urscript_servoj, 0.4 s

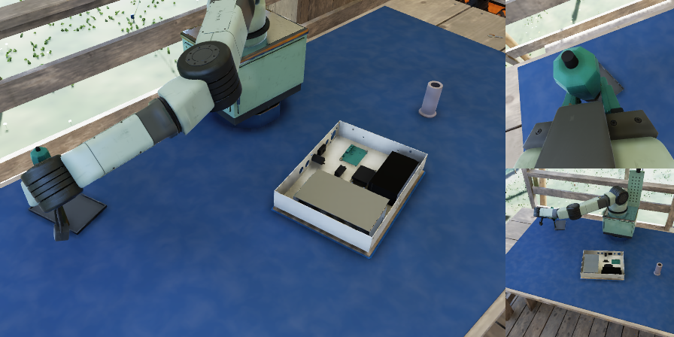R joints 42 94 -77 57 -143 -83 -79, 69 -586 125, -74 15 -66, 19 98 1, 38. Camera 876 -760 830, -55 49 -68, 67 74 0
servoj([0.7330, 1.6435, -1.3424, 0.9953, -2.4930, -1.4511, -1.3775])
rq_move(151)

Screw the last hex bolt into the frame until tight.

servoj([0.7245, 1.6415, -1.3406, 1.0285, -2.4925, -1.4308, -1.3925])
rq_move(254)
